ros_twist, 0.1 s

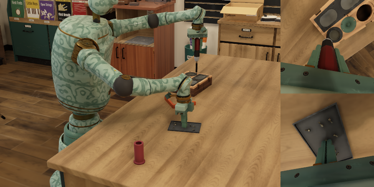R 575 -300 15, 5 -1 -100, 30 95 0, 2. L 637 307 215, 0 0 -100, -98 -18 0, 31. Base. Camera 593 -1972 855, -12 92 -38, 99 12 -3

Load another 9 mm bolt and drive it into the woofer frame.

right_twist: {linear: {x: 0.000, y: 0.000, z: 0.000}, angular: {x: 0.00, y: 0.00, z: 0.00}}
right_gripper: {position: 0.000}
left_twist: {linear: {x: 0.003, y: 0.002, z: -0.008}, angular: {x: 0.00, y: 0.00, z: 0.00}}
left_gripper: {position: 0.018}
cmd_vel: {linear: {x: 0.000, y: 0.000}, angular: {z: 0.00}}
